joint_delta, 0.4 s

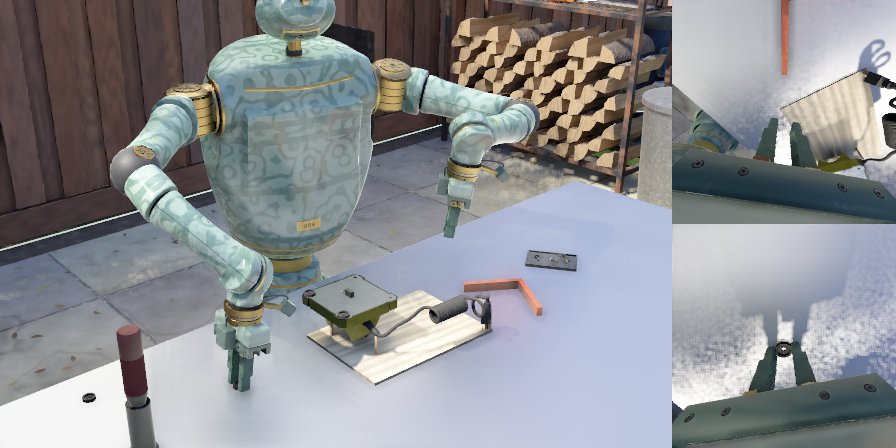R joints 99 38 -116 74 -114 78 -88, 584 -318 774, 3 -13 -99, 97 26 -1, 22. L joints 84 50 -72 114 128 -115 -20, 448 197 912, -8 -15 -99, 86 -50 0, 18. Torso joints 256. Base. Camera 1804 -674 1623, -84 38 -40, 42 91 -2

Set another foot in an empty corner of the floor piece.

R520506498519499515496478 B500500500
